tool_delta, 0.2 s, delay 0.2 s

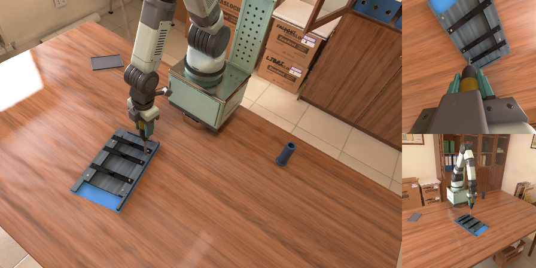R -98 761 609, 0 100 0, -74 0 67, 37. Camera 1703, 10 78 62, 99 -12 0

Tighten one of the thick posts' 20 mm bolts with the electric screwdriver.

R500500503500500500463
